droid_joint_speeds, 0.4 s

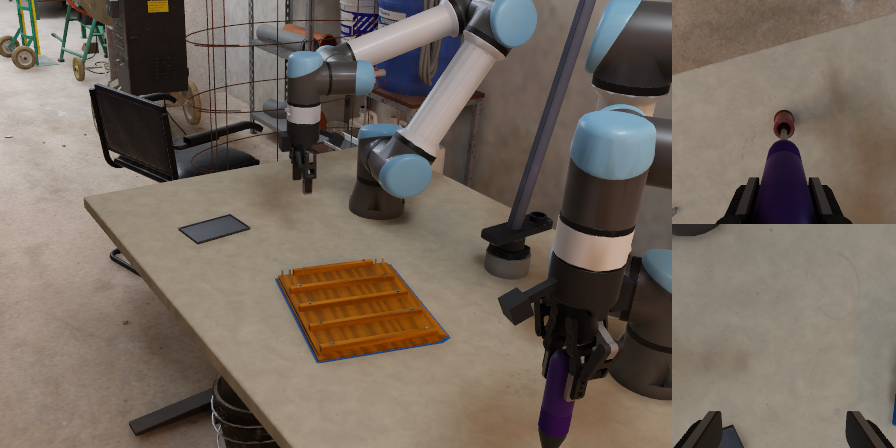R joints -17 -32 142 110 90 -2, 333 -360 911, 0 0 -100, 26 97 0, 84. L joints -33 0 98 99 90 -48, 547 575 1051, 0 0 -100, -26 -97 0, 36. Camera 1157 989 1547, -51 -75 -43, -83 55 4

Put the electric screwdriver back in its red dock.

[0.00, 0.00, 0.00, 0.00, 0.00, 0.00, 0.02, 0.00, 0.02, 0.12, 0.13, 0.00, 0.00, 0.69]
